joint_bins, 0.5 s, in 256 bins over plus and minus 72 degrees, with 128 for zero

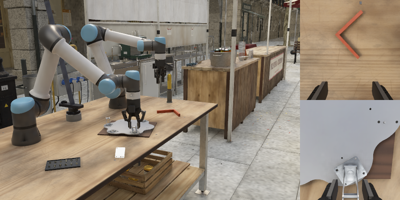R joints 23 23 106 129 90 -87, 534 -79 68, 0 0 -100, 94 34 0, 39. L joints -23 -19 123 104 90 -22, 427 429 231, 0 0 -100, 1 -100 0, 67. Camera 1423 -1412 576, -49 84 -23, 86 50 -2

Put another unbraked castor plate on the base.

123 122 126 120 132 121 115 128 128 128 128 128 128 201
